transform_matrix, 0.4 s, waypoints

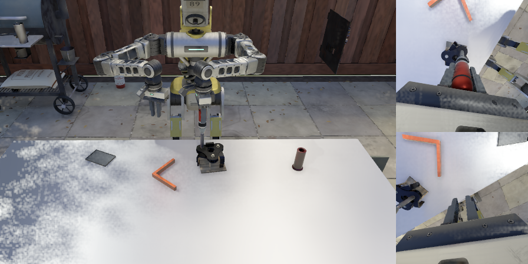R 441 -180 970, 0 -1 -100, -35 -94 0, 18. L 515 19 997, -1 0 -100, -99 -13 1, 33. Base. Camera 1594 -27 1685, -82 2 -58, 2 100 1
right matrix: 0.938 -0.345 0.003 0.441 -0.345 -0.938 -0.005 -0.180 0.004 0.004 -1.000 0.970; gripper: 0.018
left matrix: 0.134 -0.991 -0.007 0.515 -0.991 -0.134 -0.001 0.019 0.000 0.007 -1.000 0.997; gripper: 0.033
base: 0.000 0.000 0.000

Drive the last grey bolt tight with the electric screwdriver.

right matrix: 0.939 -0.345 0.002 0.442 -0.345 -0.939 -0.005 -0.180 0.004 0.004 -1.000 0.970
left matrix: 0.134 -0.991 -0.007 0.515 -0.991 -0.134 0.000 0.019 -0.001 0.007 -1.000 0.991; gripper: 0.024
